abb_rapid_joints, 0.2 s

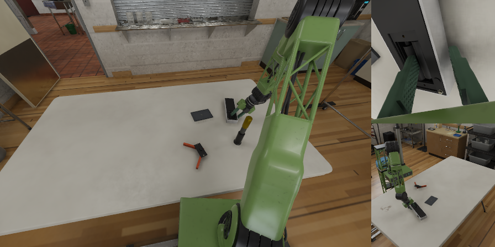R joints 20 46 114 47 37 -57, 761 -136 18, 5 45 -89, -8 -89 -46, 43. Torso joints 587. Base. Head 2 48. Camera 19 197 747, 67 2 -74, 3 -100 0
MoveAbsJ [19.5,46.3,113.7,46.9,37.3,-57.0], vmax, fine, tool0;
g_MoveTo 43.0;
Set_torso [586.9];
Set_base [0.0,0.0,0.0];
Set_head [1.9,47.9];

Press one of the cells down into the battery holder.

MoveAbsJ [19.4,46.4,113.8,47.1,37.2,-57.1], vmax, fine, tool0;
